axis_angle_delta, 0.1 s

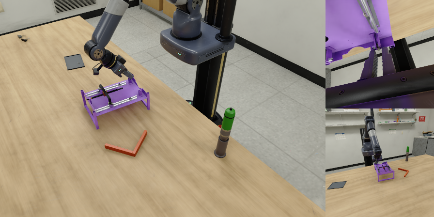R 428 31 121, -63 7 -77, -12 -99 0, 12. Base. Camera 928 939 842, -45 -59 -67, -80 60 1

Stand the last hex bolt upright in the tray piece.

position: 0.2 0.0 0.5; rotation: 0.55 -0.83 0.07 0.1
